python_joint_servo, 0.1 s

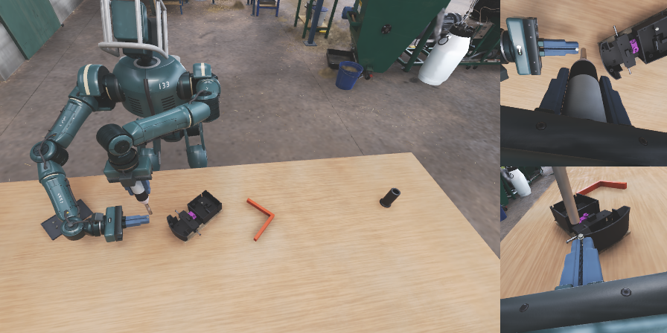R joints 70 26 -86 53 -19 69 -101, 553 -24 83, -15 97 -21, 99 16 0, 2. L joints 108 2 -92 52 -74 100 -129, 545 0 248, 0 0 -100, 0 100 0, 37. Torso joints 286. Base. Camera 1007 230 863, -64 15 -75, 16 99 6
right.servo_j([1.225, 0.449, -1.500, 0.931, -0.337, 1.198, -1.759])
right.gripper.move(0.002)
left.servo_j([1.892, 0.027, -1.609, 0.899, -1.296, 1.744, -2.255])
left.gripper.move(0.037)
torso.move(0.286)
base.move(0.000, 0.000, 0.000)

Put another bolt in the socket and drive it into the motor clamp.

right.servo_j([1.225, 0.450, -1.500, 0.932, -0.337, 1.198, -1.759])
right.gripper.move(0.000)
left.servo_j([1.891, 0.011, -1.610, 0.877, -1.297, 1.745, -2.261])
left.gripper.move(0.000)
